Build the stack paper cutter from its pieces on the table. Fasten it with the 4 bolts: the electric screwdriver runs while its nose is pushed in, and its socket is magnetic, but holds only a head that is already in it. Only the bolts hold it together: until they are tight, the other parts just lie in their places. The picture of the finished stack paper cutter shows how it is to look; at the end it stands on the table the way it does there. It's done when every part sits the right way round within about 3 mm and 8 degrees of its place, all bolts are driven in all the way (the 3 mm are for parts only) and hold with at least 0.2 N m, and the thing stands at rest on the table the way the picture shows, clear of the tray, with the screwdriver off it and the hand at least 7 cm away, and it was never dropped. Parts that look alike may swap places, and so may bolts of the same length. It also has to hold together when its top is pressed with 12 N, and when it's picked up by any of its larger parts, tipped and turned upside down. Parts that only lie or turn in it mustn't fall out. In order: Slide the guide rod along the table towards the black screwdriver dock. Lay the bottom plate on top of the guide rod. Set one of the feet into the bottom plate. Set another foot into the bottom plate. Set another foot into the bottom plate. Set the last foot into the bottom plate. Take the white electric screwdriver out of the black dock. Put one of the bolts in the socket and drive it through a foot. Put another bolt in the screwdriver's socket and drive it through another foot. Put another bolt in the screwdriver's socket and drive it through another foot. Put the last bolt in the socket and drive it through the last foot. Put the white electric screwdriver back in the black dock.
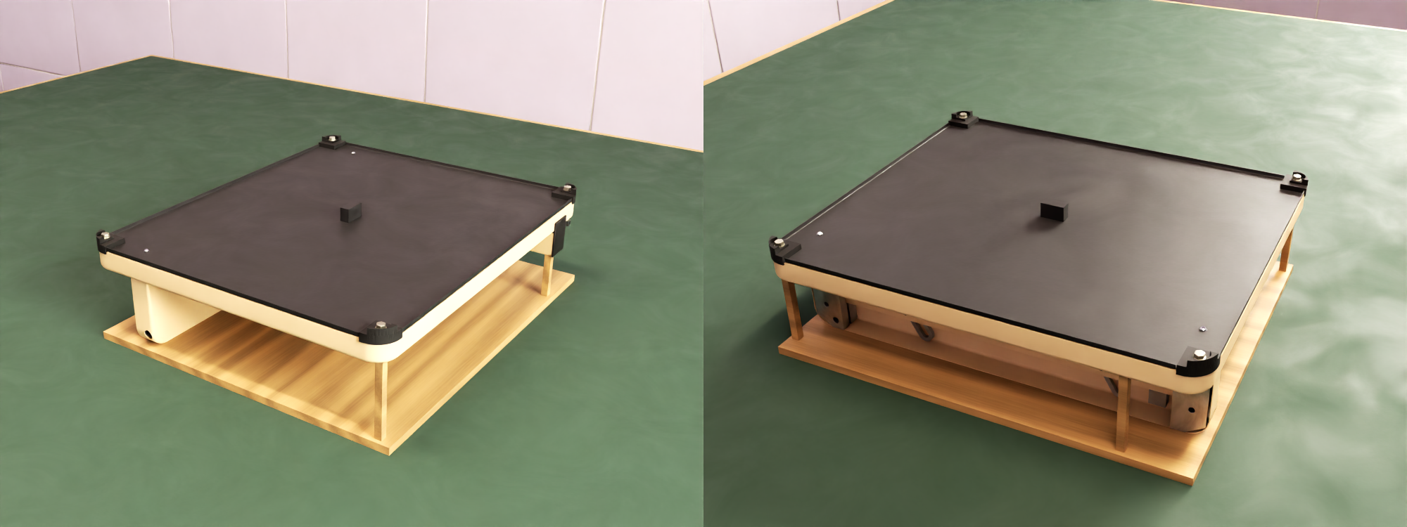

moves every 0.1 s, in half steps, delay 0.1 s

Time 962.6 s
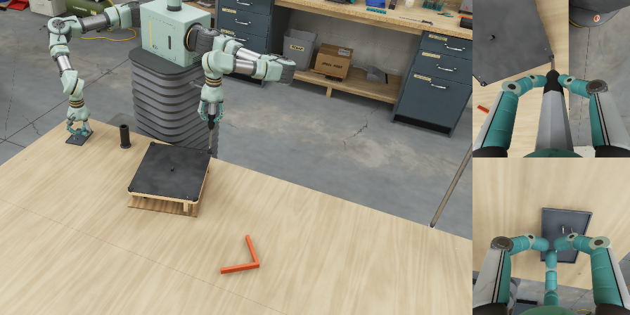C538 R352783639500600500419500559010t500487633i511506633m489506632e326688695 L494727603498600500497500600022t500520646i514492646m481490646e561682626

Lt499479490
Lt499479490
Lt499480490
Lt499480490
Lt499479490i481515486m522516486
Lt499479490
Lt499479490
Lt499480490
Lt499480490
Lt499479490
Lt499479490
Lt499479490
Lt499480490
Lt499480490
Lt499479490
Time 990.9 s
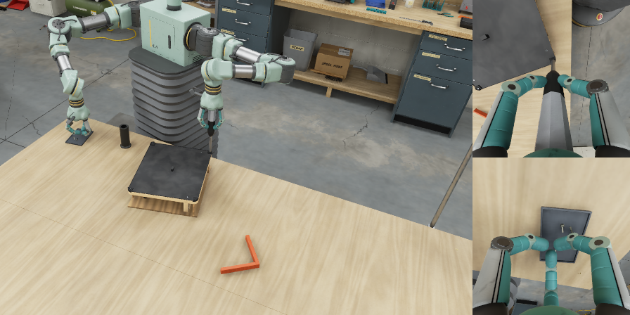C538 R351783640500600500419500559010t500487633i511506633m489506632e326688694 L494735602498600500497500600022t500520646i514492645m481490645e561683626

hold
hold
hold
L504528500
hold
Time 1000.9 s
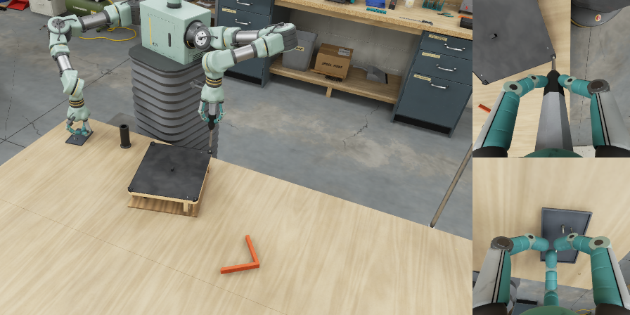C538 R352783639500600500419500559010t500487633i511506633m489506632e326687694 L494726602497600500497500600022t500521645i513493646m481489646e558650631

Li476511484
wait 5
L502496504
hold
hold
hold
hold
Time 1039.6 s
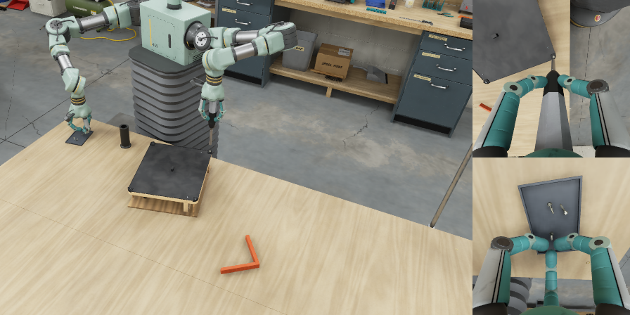C538 R350786648500600500434500575010t500487633i511506633m489506632e321694703 L495725602497600500497500600022t500520645i512492646m481488646e558650631

R500522504 Lt501485493
Lt501485493
Lt501485493
Lt501485493
Rt500505500i495498500m504498500 Lt501485493
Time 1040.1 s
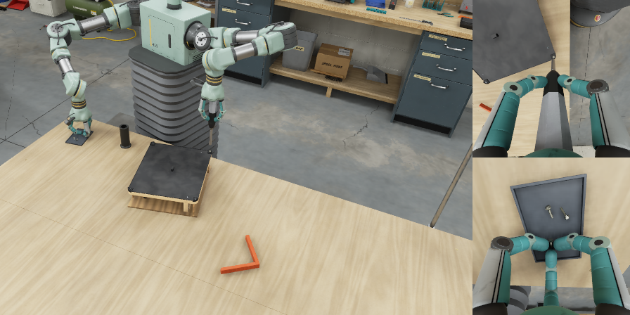C538 R350790648500600500435500576010t500487633i511506633m489506632e322696703 L495725602497600500497500600022t500520645i512492646m481488646e558650631

Lt501485493
Rt500505500i495498500m504498500 Lt501485493
Rt500505500i495497500m504497500 Lt501485493
R499496503t500501499i499499499m501499499 Lt501485493
R499488503t500502498i497497497m503498497 Lt501485493
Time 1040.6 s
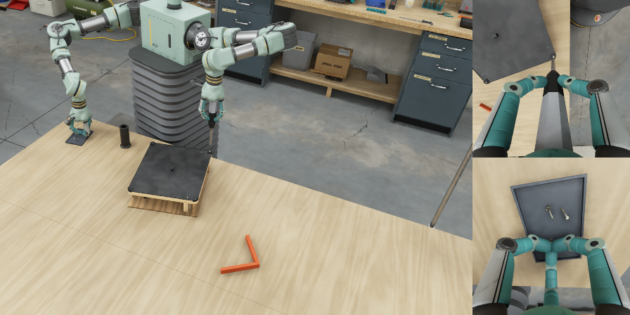C538 R350790648500600500435500576000t500493633i507504634m493504633e322696703 L495725602497600500497500600022t500520646i512492646m481488646e558650631

R500474504t500503497i495497495m505497496 Lt501485493
R500454504i495497496 Lt501485493
R500440504 Lt501485493
R498438505 Lt501485493
R498448505 Lt501485493
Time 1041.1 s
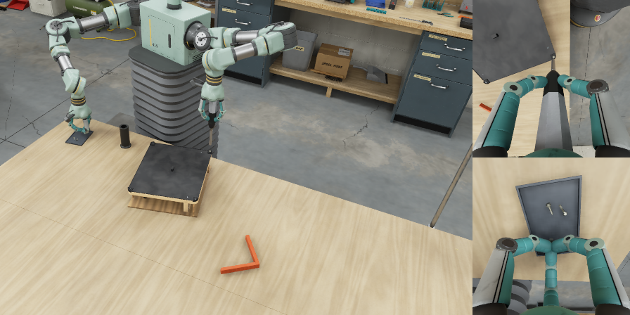C538 R350784649500600500435500576000t500492633i507504633m493504633e320691704 L495725602497600500497500600022t500520646i512492646m481488646e558650631

R500464504 Lt501485493
Lt501485493
Lt501485493
R499496503 Lt501485493
Lt501485493
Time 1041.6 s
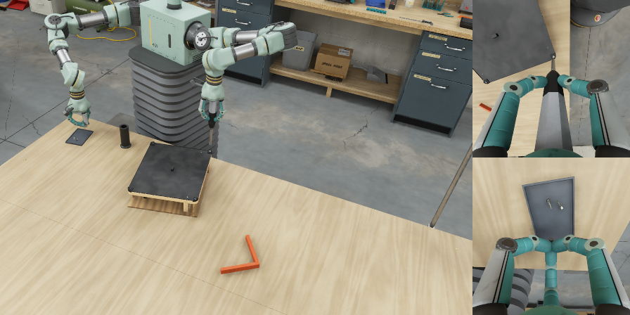C538 R350779649500600500435500576000t500492633i507504633m493504633e320688705 L495725602497600500497500600022t500520646i512492646m481488646e558650631

Lt501485493
Lt501485493
Lt501485493
Lt501485493
Lt501485493
Lt501485493
Lt501485493
Lt501485493
Lt501485493
Lt501485493
Lt501485493
Lt501485493
Lt501485493
Lt501485493
Lt501485493
Lt501485493
Lt501485493
Lt501485492
Lt501485492
Lt501485492
Lt502485493
Lt502485493
Lt502485493
Lt502485493i474508484
Lt502485492
Lt502485492
Lt502485492
Lt502485493
Lt502486493
Lt502486493
Lt502486493
Lt502486493
Lt502486493
Lt502486493
Lt502486493
Lt502486493
Lt502486493
Lt502486493
Ri496497497 Lt502486493
Lt502486493
Lt502486493
Lt502486493
Lt502486493
Lt502486493
Lt502486493
Lt502486493i474509484
Lt502486493
Lt502486493
Lt502486493
Lt502486493
Lt502486493
R504490500498494496500 L493492508502498504500t502486493
R508480498498486492500 L484486512502498510500t502486493
R515470495496472486500 L465486519506496522500t502486493
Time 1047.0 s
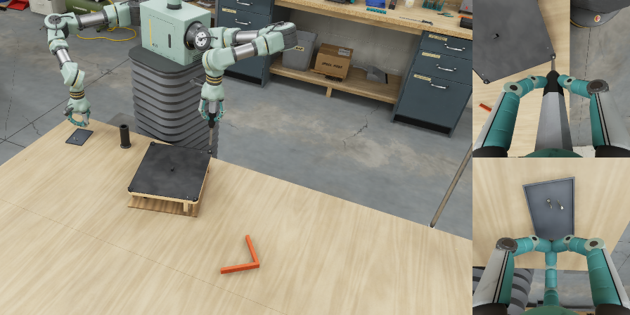C538 R350778649501600500433501574000t500492633i507504633m493504633e320688705 L494725602496600501497499600022t500520645i512492646m481488646e558651631

R521464493493456479500 L449490523507494530500t502486493
R531464490487442473500 L433498531509492540500t502486493
R541466488483432468500 L422506536511490548500t502486493
R548468485478428466500 L409514542513490551500t502486493
R554470484474426468500 L402518545516490554500t502486493
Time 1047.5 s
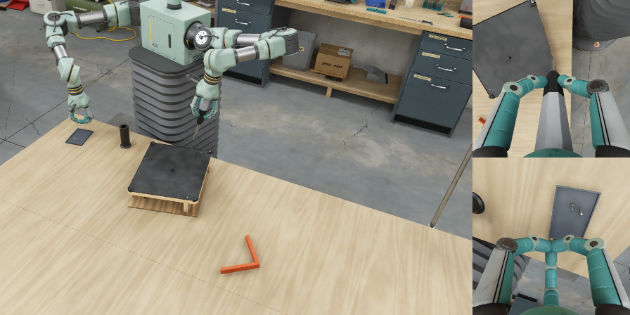C538 R357772646518598496413518546000t500492633i507504633m493504633e318687708 L481725607471596505493492599022t500520645i512492646m481488646e561658632

R554470484470424468500 L397522545516490554500t502486493
R556472483465424468500 L397526545519490555500t502486493
R558472482463426468500 L397526543519490555500t502486493
R558472482459428468500 L398526542519490555500t502486493
R559472484455430470500 L400524542519490555500t502486493
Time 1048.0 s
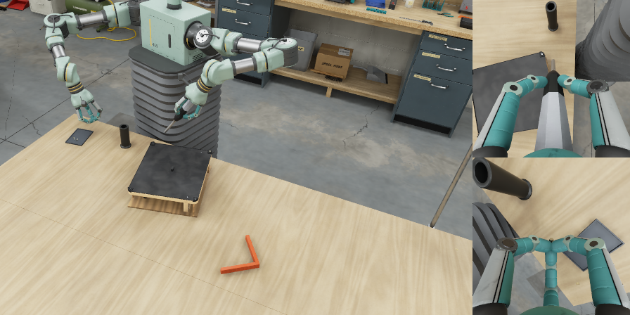C538 R368767642542590491409541495000t500492633i507504633m493504633e318691710 L460730615440579512492478597022t500520645i512492646m481488646e561667628

R559470484451432470500i496496497 L403526543519490555500t502486493
R558470487447434471500 L405530542521492554500t502486493
R559472488445436472500 L405534542520492553500t502486493
R554476488444442475500 L408532540520494548500t502486493i475509484
R549480486448448478500 L414528538518494544500t502486493
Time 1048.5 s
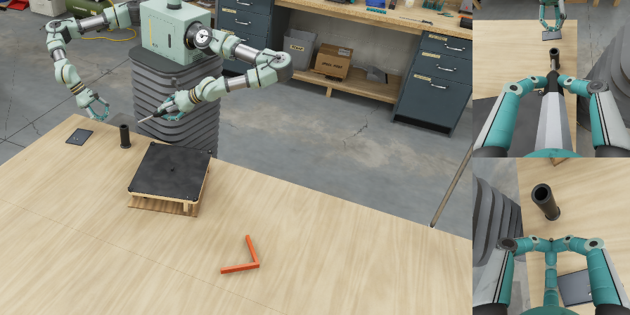C538 R380761639563577486431546444000t500492633i506504633m493504633e318699712 L441736622416551517497464593022t500520645i512492646m481488646e556680620

R539484489457460483500 L428520531513496534500t501486493
R529488491466470487500 L445516523509498524500t501486493
R520492495478482490500 L464508517t501486493
Re505508496 Lt501486493
R505496502 Lt501486493
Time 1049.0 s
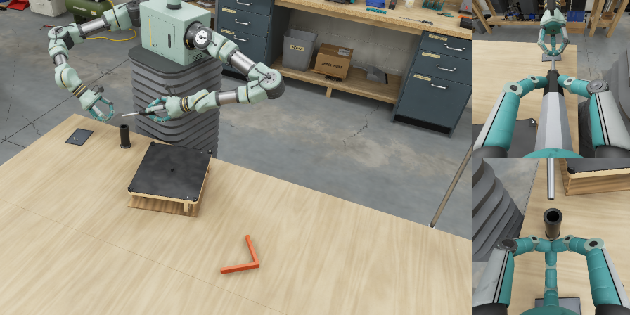C538 R386759637572567484448537423000t500492633i506504633m493504633e320705712 L431739626409536519502457590022t500520645i512492646m481488646e550693615

R502498504497498499500 Lt501486493
Lt501486493
Lt501486493
Lt501486493
Lt501486493
Lt501486493
Lt501486493
Lt501486493
Lt501486493
Lt501486493
Lt501486493
Lt501486493
Lt501486493
Lt501486493
Lt501486493
Lt501486493
Lt501486493
Lt501486493
Lt501486493
Lt501486493
Lt501486493
Lt501486493
Lt501486493
Lt501486493
Lt501486493
Lt501486493
Lt501486493
Lt501486493
Lt501486493
Lt501486493
Lt501486493
Lt501486493
Lt501486493
Lt501486493
Lt501486493
Lt501486493
Lt501486493
Lt501486493
Lt501486493m528514482
Lt501486493
Lt501486493
Lt501486493
Lt501486493
Lt501486493
Lt501486493
Lt501486493
Lt501486493
Lt501486493
Lt501486493
Lt501486493
Lt501486493
Lt501486493
Lt501486493
Lt501486493
Lt501486493
Lt501486493
Lt501486493
Lt501486493
Lt501486493
Lt501486493
Lt501486493
Lt501486493
Lt501486493
Lt501486493
Lt501486493
Lt501486493
Lt501486493
Lt501486493
Lt501486493
Lt501486493
Lt501486493
Lt501486493
Lt501486493
Lt501486493
Lt501486493
Lt501486493
Lt501486493
Lt501486493
Lt501486493
Lt501486493
Lt501486493
Lt501486493
Lt501486493
Lt501486493
Lt501486493
Lt501486493
Lt501486493
Lt501486493
Lt501486493
Rt500504497 Lt501486493
Lt501486493
Lt501486493
Lt501486493
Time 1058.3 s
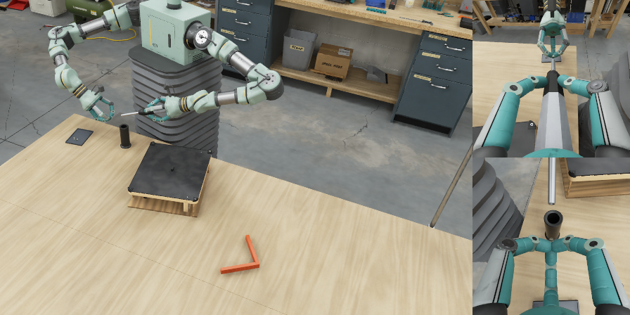C538 R386759637573567483449537422000t500492633i506504633m493504633e320705712 L430739626409536519502457590022t500520645i512492646m481488646e550693615

Lt501486493
Lt501486493
Lt501486493
Lt501486493
Lt501486493
Lt501486493
Lt501486493
Lt501486493
Lt501486493
Lt501486493
Lt501486493
Lt501486493
Lt501486493
Lt501486493
Lt501486493
Lt501486493
Lt501486493
Lt501486493
Lt501486493
Lt501486493
Lt501486493
Lt501486493
Ri497496497 Lt501486493
Lt501486493
Lt501486493
Lt501486493
Lt501486493
Lt501486493
Lt501486493
Lt501486493
Lt501486493
Lt501486493
Lt501486493
Lt501486493
Lt501486493
Lt501486493
Lt501486493
Lt501486493
Lt501486493
L499498503502498499500t501486493
L499498503522490494500t501486493
L498498501543482489500t501486493
L498498501546480490500t501486493
Lt501486493
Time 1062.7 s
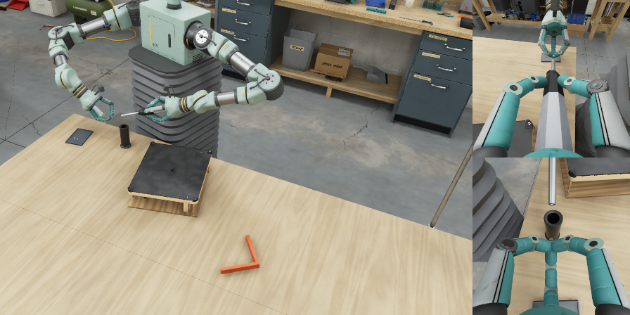C538 R386759637573567483449537422000t500492633i507504633m493504633e320705712 L430739626409536519496447585022t500520645i512492646m481488646e550693614

Lt501486493
Lt501486493
Lt501486493
Lt501486493
Lt501486493
Lt501486493
Lt501486493
Lt501486493
Lt501486493
Lt501486493
Lt501486493
Lt501486493
Lt501486493
Lt501486493
Lt501486493
Lt501486493
Lt501486493
Lt501486493i475508484
Lt501486493
Lt501486493
Lt501486493m528515481
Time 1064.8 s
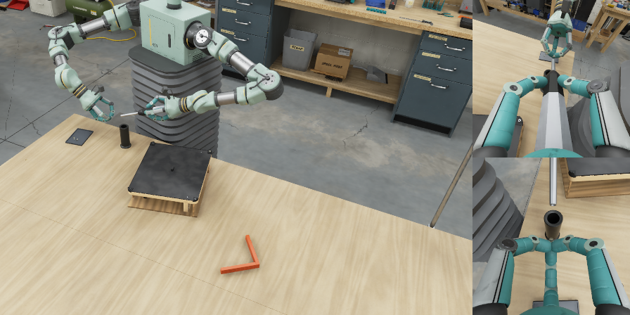C538 R386759637573567483449537422000t500492633i507504633m493504633e320705712 L430739626408536518491439578022t500520645i512492646m481488646e550693614

Lt501486493
Lt501486493
Lt501486493
Lt501486493
Lt501486493
Lt501486493
Lt501486493
Lt501486493
Lt501486493
Lt501486493
Lt501486493
Lt501486493
Lt501486493
Lt501486493
Lt501486493
Lt501486493
Lt501486493
Lt501486493
Lt501486493
Lt501486493
Lt501486493
Lt501486493
Lt501486493
Lt501486493
Lt501486493
Lt501486493
Lt501486493
Lt501486493
Lt501486493
Lt501486493
Lt501486493
Lt501486493
Lt501486493
Lt501486493
Lt501486493
Lt501486493
Lt501486493
Lt501486493
Lt501486493
Lt501486493
Lt501486493
Lt501486493
Lt501486493
Lt501486494m528515482
Lt501486494
Lt501486493
Lt501486493
Lt501486493
Lt501486493
Lt501486493
Lt501486493
Lt501486493
Lt501486493
Lt501486493
Lt501486493
Lt501486493
Lt501486493i476509485
Lt501486493
Lt501486493
Lt501486493
Lt501486493
Lt501486493
Lt501486493
Lt501486493
Lt501486493
Lt501486493
Lt501486493
Lt501486493
Lt501486493
Lt501486493
Lt501486493
Lt501486493
Lt501486493
Lt501486493
Lt501486493
Lt501486493
Lt501486493
Lt501486493
Lt501486493
Lt501486493
Lt501486493
Lt501486493
Lt501486493
Lt501486493
Lt501486493
Lt501486493
Lt501486493
Lt501486493
Lt501486493
Lt501486493
Lt501486493
Lt501486493
Lt501486493
Lt501486493
Lt501486493
Lt501486493
Lt501486493
Lt501486493
Lt501486493
Lt501486493
Lt501486493
Lt501486493
Lt501486493
Lt501486493
Lt501486493
Lt501486493
Lt501486493
Lt501486493
Lt501486493
Lt501486493m527515482
Lt501486493
Lt501486493
Lt501486493
Lt501486493
Lt501486493
Lt501486493
Lt501486493
Lt501486493
Lt501486493
Lt501486493
Lt501486493
Lt501486493
Lt501486493
Lt501486493
Lt501486493
Lt501486493
Lt501486493
Lt501486493
R503496501500500504500 Lt501486493
R509494500502500508500 Lt501486493
R518490496503500516500 Lt501486493i476508485
R524488495505500520500 Lt501486493
R530486493505498524500 Lt501486493
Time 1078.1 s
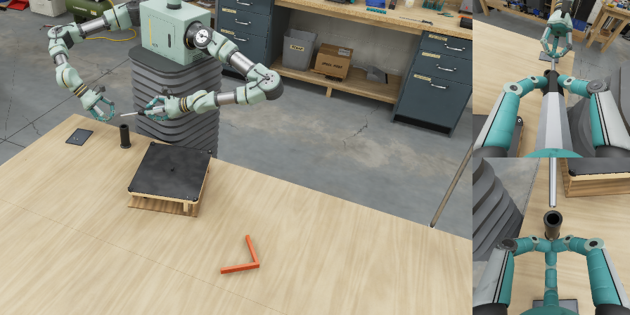C538 R387759636570570484447535423000t500492633i507504633m493504633e320702709 L430739626409536518491439579022t500520645i512492646m481488646e550693614

R530484493505498526500 Lt501486493
R530482493504498529500 Lt501486493
R529482491504500529500 Lt501486493
R525484493505500526500 Lt501486493
R523484494504500522500 Lt501486493
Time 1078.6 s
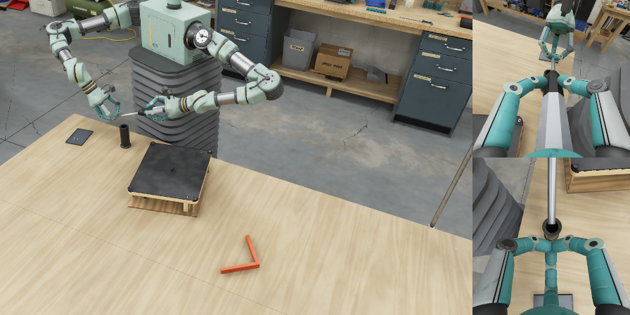C538 R393757635556582487442528423000t500492633i507504633m493504633e323693700 L430739626409536518491439578022t500520645i512492646m481488646e550693614

R516488497503500516500 Lt501486493
Lt501486493
L500496504t501486493
Lt501486493
Lt501486493
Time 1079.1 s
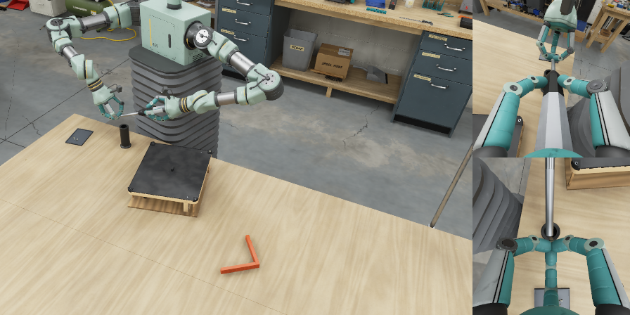C538 R395755634549586489440524424000t500492633i507504633m493504633e325689696 L430739626409536518491439578022t500520645i512492646m481488646e550692614

Lt501486493
R501496502 Lt501486493
Lt501486493
Lt501486493
Lt501486493
Lt501486493
Lt501486493
Lt501486493
Lt501486493m528514482
Lt501485493
Lt501485493
Lt501486493
Lt501486493
R502496504 Lt501486493
R505494506500498500500 Lt501486493
R510492507 Lt501486493
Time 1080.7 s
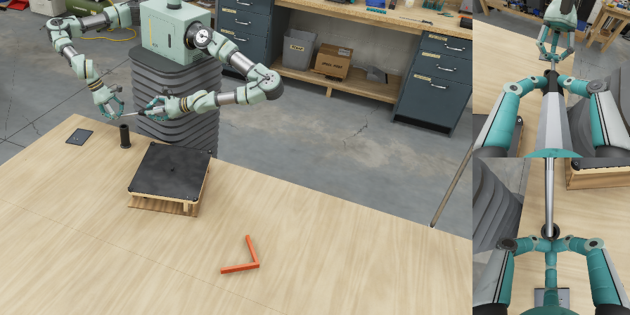C538 R395755634549586489440524424000t500492633i507504633m493504633e325689696 L430739626409536518491439578022t500519645i512492646m481487646e550692614

R511492506 Lt501486493
Lt501486493
R506494504 Lt501486493
Lt501486493m527515482
R501496502 Lt501486493
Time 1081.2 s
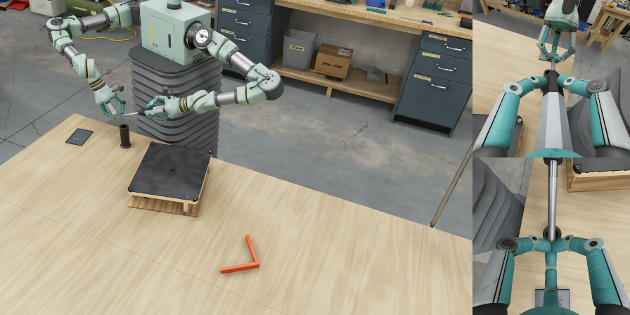C538 R397754634549586489441524423000t500492633i506504633m493504633e326688695 L430739626408536518491439578022t500519645i512492646m481487646e550692614

Lt501486493
R503498501 Lt501486493
R503498503 Lt501486493
R503498503501500502500 Lt501486493
R503498503502500508500 Lt501486493
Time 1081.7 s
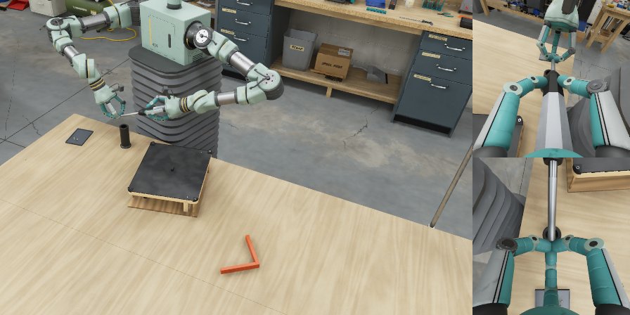C538 R397755634549587489441524423000t500492633i506504633m493504633e326688695 L430739626408536518491439578022t500519645i512492646m481487646e550692614

R503496503504500518500 Lt501486493
R503492503506500528500 Lt501486493
R505490502506500532500 Lt501486493
R505490502507500530500 Lt501486493
Ri497495497 Lt501486493
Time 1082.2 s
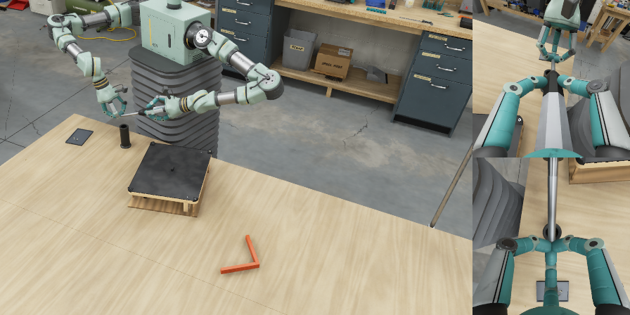C538 R397754634535593492437517424000t500492633i506504633m493504633e330681689 L430739626408536518491439579022t500519645i512492646m481487646e550692614

R504492505t500505497i496495496m506497495 Lt501486493
R503494503500500504500m507496495 Lt501486493
Ri495494495m508496494 Lt501486493
Rt499506496i494493494 Lt501486493
Lt501486493
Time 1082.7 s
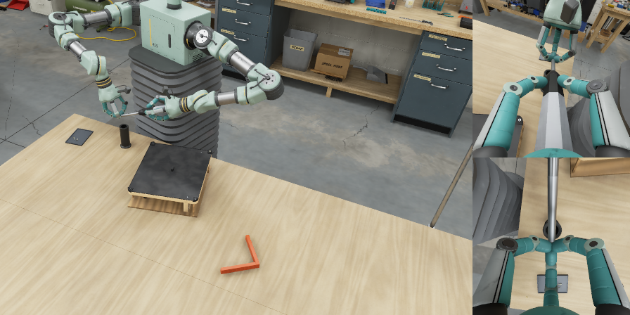C538 R397754634531595493437515424000t500493633i506504633m493504633e331679687 L430739626408536518491439579022t500519645i512492646m481487646e550692614

Lt501486493
R503494503 Lt501486493
Lt501486493
Lt501486493
Lt501486493
Rt499505496i495494495 Lt501486493
R500496504t500504497i497495496m506497495 Lt501486493
R494498505t500503498i498496497m505497496 Lt501486493
R490502507t500502498i499496498 Lt501485493
R484504508i499497498m504498497 Lt501485493
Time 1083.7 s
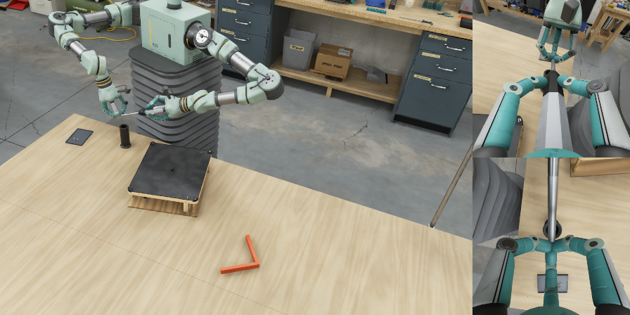C538 R396754634531595493437515424000t500492633i507504633m493504633e331679688 L430739626408536518491439578022t500519645i512492646m481487646e550692614

R485504507m503499498 Lt501485493
Rt500502499i499498499 Lt501486493
Rm502499499 Lt501486493
Lt501486493
Lt501486493
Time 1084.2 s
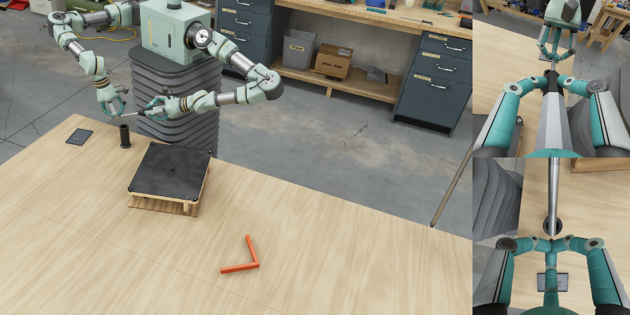C538 R394755635531595493437515424000t500492633i507504633m493504633e330679689 L430739626409536518491439578022t500519645i512491646m481487646e550692614

Ri498499499 Lt501486493
Lt501486493
Lt501486493
Lt501486493
Lt501486493
Lt501486493
Lt501486493
Lt501485493
Lt501485493
Lt501486493
Lt501486493
Lt501486493
Lt501485493
Lt501485493
Lt501486493m528514483
Lt501486493
Lt501486493
Lt501486493
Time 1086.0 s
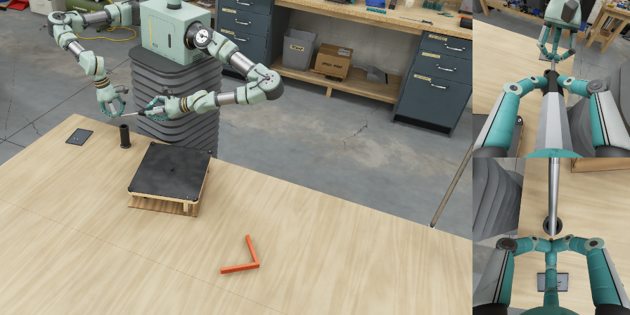C538 R394755635531595493437515424000t500492633i507504633m493504633e330679689 L430739626409536518491439578022t500519645i512491646m481487646e550692614

hold
Ri498500499
hold
hold
Ri498499499m502499499
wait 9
Lm527515483
hold
hold
hold
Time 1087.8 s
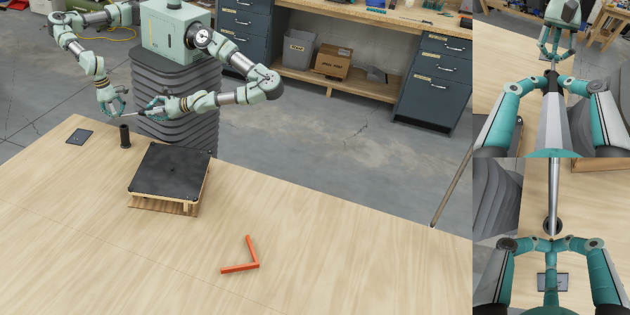C538 R394755635531595493437515424000t500492633i507504633m493504633e330679689 L430739626409536518491439578022t500519645i512491646m481487646e550692614

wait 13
R497498503499500498500t500503498i496497497m505498497
R494500505498500492500t500504497i495497496m505497496
R490504507497500484500
R485508507493500475500
R481512507491500467500
R476514509491500460500
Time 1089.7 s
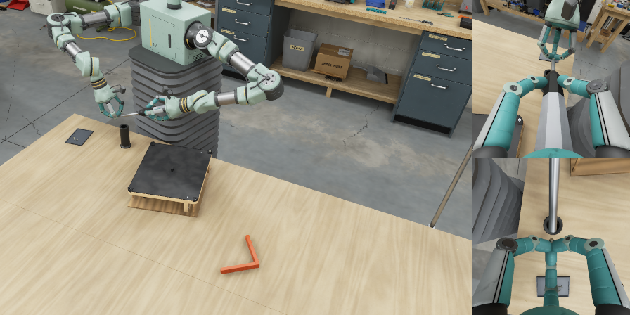C538 R393756635541591491439520424000t500492633i507504633m493504633e326685694 L430739626409536518491439578022t500519645i512491646m481487646e550692614

R474516510490500459500
R472516511489500457500
R473514508490500459500
R475514507491500460500
R478512506491500467500
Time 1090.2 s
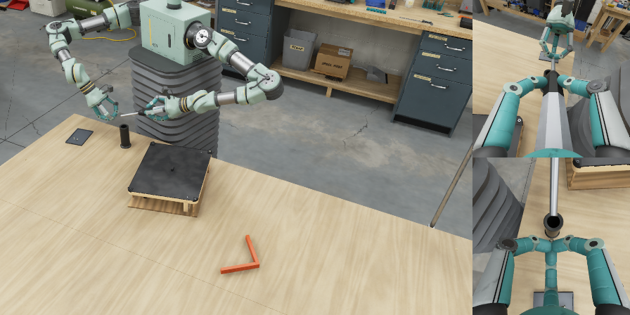C538 R389759636564576486446531422000t500492633i507504633m493504633e321698706 L430739626409536518491439578022t500519645i512491646m481487646e550692614

R484508508492500473500
R489504505494500483500
hold
R497500503 Lm527514483
hold
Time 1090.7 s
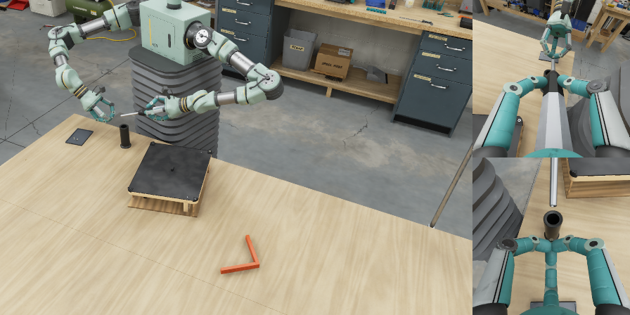C538 R387760636572567484450535421000t500492633i507504633m493504633e320705711 L430739626409536518491439578022t500519645i512491646m481487646e550692614

hold
Lt500485492
hold
hold
hold
hold
hold
hold
hold
hold
hold
hold
hold
hold
hold
hold
hold
hold
hold
hold
hold
hold
hold
hold
hold
Lt500486493
hold
hold
hold
hold
hold
hold
Ri495496496
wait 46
Li475508484
hold
hold
hold
hold
hold
hold
hold
hold
hold
hold
hold
hold
hold
hold
Li476509484
hold
hold
hold
hold
hold
hold
hold
hold
hold
hold
hold
hold
hold
hold
hold
hold
hold
hold
hold
hold
hold
hold
hold
hold
hold
hold
hold
hold
hold
Ri496496496
hold
hold
hold
Rt500504498
hold
hold
hold
hold
hold
hold
hold
hold
hold
hold
hold
hold
hold
hold
hold
hold
hold
hold
hold
hold
hold
hold
hold
hold
hold
hold
hold
hold
hold
hold
hold
hold
hold
hold
hold
hold
hold
hold
hold
hold
hold
Lt499487494
hold
hold
hold
hold
hold
hold
hold
hold
hold
hold
Li476509485
hold
hold
hold
hold
hold
hold
hold
hold
hold
hold
hold
hold
hold
hold
hold
hold
hold
hold
hold
hold
hold
R503494503501500502500
R509492500502500508500
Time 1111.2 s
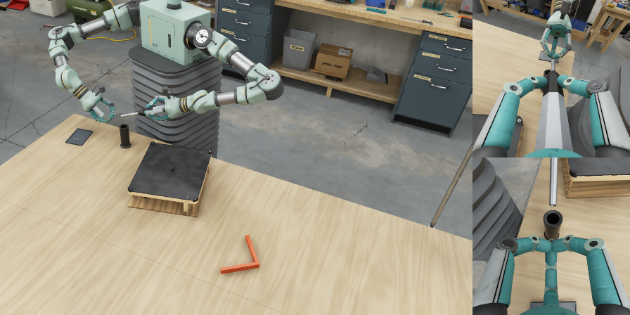C538 R387760636572567484450535421000t500492633i507504633m493504633e320705711 L430739626409536518491439578022t500519645i512491646m481487646e550692614

R517488499502500514500 Lt499487493
R525486497503500521500 Lt499487493
R530482497505500524500
R531478495505500526500 Lt499487494
R531478495505500526500t500504497 Lt499487494
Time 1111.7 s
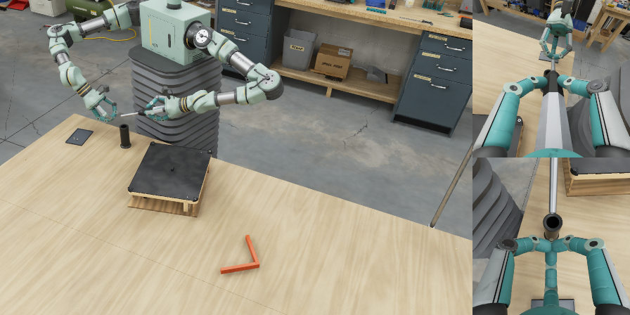C538 R390758636565575486447531422000t500492633i507504633m493504633e321698705 L430739626409536518491439578022t500519645i512491646m481487646e550692614

R529480496505498526500 Lt499487494
R526484495505498524500 Lt499486494i477509485
R524484495504498522500
R516488497503500516500i496496497 Lt499486493
Lt499487493
